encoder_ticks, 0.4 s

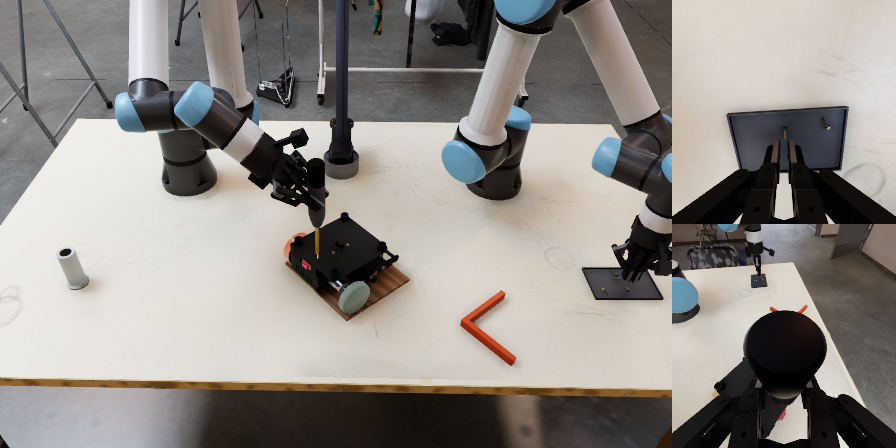R joints 8 -4 124 142 42 -63, 474 -46 272, 14 76 -63, 98 -18 0, 33. L joints -46 9 128 136 92 131, 447 643 51, -3 1 -100, -5 -100 0, 8. Camera 1334 13 937, -76 -2 -65, -2 100 0
2139,2007,3464,3666,2529,1336,33,1520,2152,3509,3599,3092,3535,8

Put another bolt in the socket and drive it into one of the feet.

2139,2011,3472,3678,2529,1336,23,1519,2164,3517,3619,3092,3534,9
